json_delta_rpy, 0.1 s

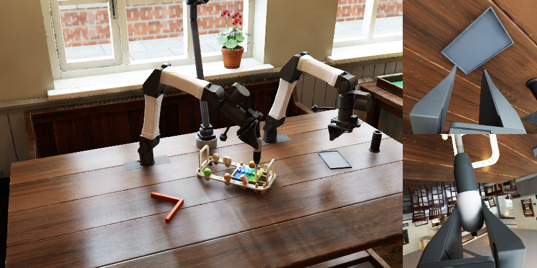R 399 53 187, 56 59 -57, -72 69 0, 34. L 331 453 119, 6 3 -100, -42 91 1, 40. Camera 1708 -642 952, -84 30 -44, 34 94 -1

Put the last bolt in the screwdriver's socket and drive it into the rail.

{"right": {"position": {"x": 3.1, "y": -1.3, "z": 0.0}, "rotation": {"roll": 0.5, "pitch": 1.1, "yaw": 0.1}, "grip": 0.32}}
